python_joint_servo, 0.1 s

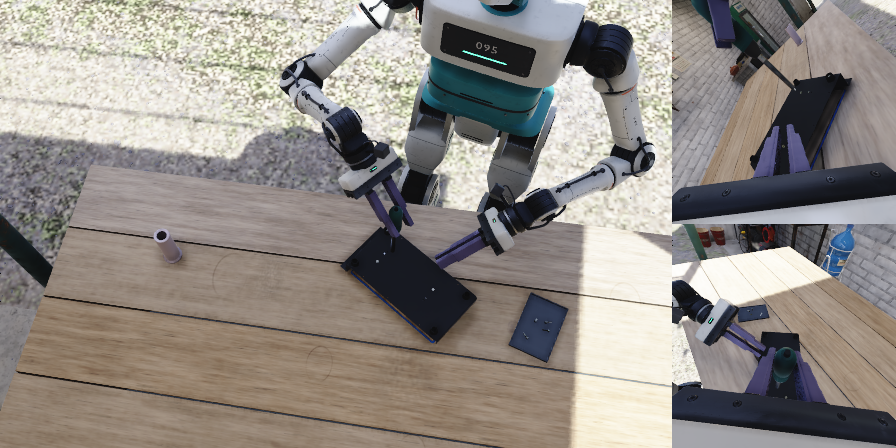R joints 53 33 -39 107 72 -78 -10, 527 -41 259, 32 64 -70, 90 -44 1, 31. L joints 5 31 -27 116 43 -38 127, 501 61 110, 65 -64 -41, -72 -35 -59, 12. Torso joints 369. Base. Camera 1207 167 1661, -40 -22 -89, -41 91 -4
right.servo_j([0.922, 0.568, -0.682, 1.865, 1.259, -1.361, -0.174])
right.gripper.move(0.031)
left.servo_j([0.080, 0.540, -0.472, 2.025, 0.746, -0.671, 2.208])
left.gripper.move(0.012)
torso.move(0.369)
base.move(0.000, 0.000, 0.000)

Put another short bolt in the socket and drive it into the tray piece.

right.servo_j([0.865, 0.612, -0.673, 1.925, 1.230, -1.337, -0.129])
right.gripper.move(0.021)
left.servo_j([0.153, 0.690, -0.559, 2.070, 0.726, -0.700, 1.994])
